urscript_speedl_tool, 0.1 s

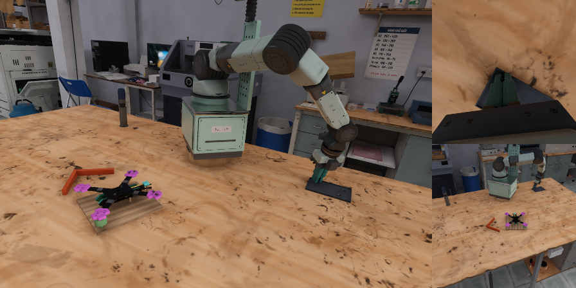R 410 441 831, -6 97 26, 98 0 20, 6. Camera 1220, 3 37 93, 100 -7 0

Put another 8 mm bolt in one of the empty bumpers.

speedl(in_tool([0.005, -0.028, -0.035, 0.05, -0.02, 0.01]), a=5)
rq_move(255)
